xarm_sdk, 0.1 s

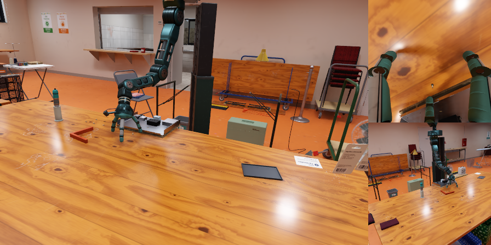R 344 354 23, 0 0 -100, -8 -100 0, 148, tips 0 -84 153, 73 42 153, -74 42 153. Base. Camera 194 1501 494, -13 -93 -34, -99 12 5
arm.set_servo_cartesian([344.2, 354.0, 22.6, 179.9, 0.1, -4.7])
arm.set_gripper_position(850)
arm.move_thumb(0.0, -84.2, 152.8)
arm.move_index(73.1, 42.2, 152.7)
arm.move_middle(-73.6, 42.5, 152.9)
base.move(0.0, 0.0, 0.0)

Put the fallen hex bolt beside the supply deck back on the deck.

arm.set_servo_cartesian([346.4, 356.1, 22.5, 179.9, 0.1, -4.7])
arm.move_thumb(0.0, -84.3, 152.7)
arm.move_index(72.9, 42.6, 152.8)
arm.move_middle(-73.7, 42.1, 152.9)
base.move(0.2, 0.0, 0.0)
